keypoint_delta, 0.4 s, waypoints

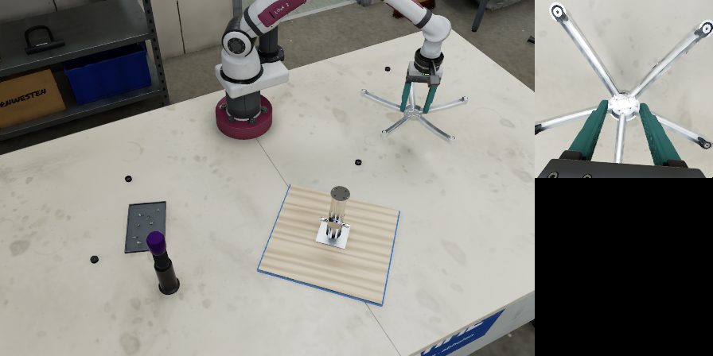R 403 887 1034, 1 100 0, -99 1 13, 50. Camera 1014, 0 75 66, 100 0 0

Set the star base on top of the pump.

R457469417479500473518499523
